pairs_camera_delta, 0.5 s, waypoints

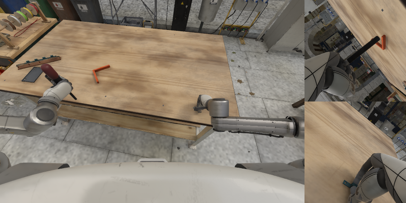R 289 40 768, 0 53 85, 13 -84 52, 0, tips 18 41 123, 19 61 124, 7 48 70, -11 45 62. L -458 -100 580, -71 -56 43, -70 53 -47, 0, tips 23 -68 113, 22 -45 68, 6 -43 69, -11 -41 63. Base. Head 0 58. Camera 681, 0 -53 -85

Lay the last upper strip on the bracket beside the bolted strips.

R: position x=+1 y=-5 z=-8 thumb thumb_x=+0 thumb_y=+5 thumb_z=-2 index index_x=+1 index_y=-5 index_z=-3 middle middle_x=+0 middle_y=+0 middle_z=+0 ring ring_x=+0 ring_y=+0 ring_z=+0 | L: position x=+0 y=+0 z=+0 rotation rx=-0.2 ry=+0.3 rz=-0.2 thumb thumb_x=+1 thumb_y=-3 thumb_z=-2 index index_x=+0 index_y=+0 index_z=-2 middle middle_x=+0 middle_y=-7 middle_z=-4 ring ring_x=+0 ring_y=-4 ring_z=-3 | base forward=+0 left=+0 turn_left=+0.0
